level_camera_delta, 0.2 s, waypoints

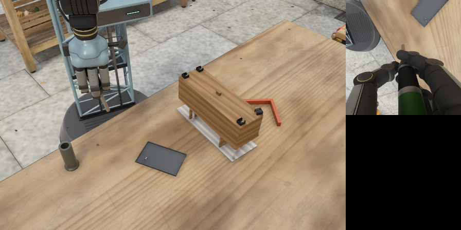R -228 612 732, -4 100 1, 23 2 -97, 19, tips 0 -18 176, 30 -6 174, 0 24 178, -30 -7 173. Base. Camera 1638, 0 71 71, 100 0 0

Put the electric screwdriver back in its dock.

R459505470492489505485t500513495i500501500m500479491r500500500 B500500500
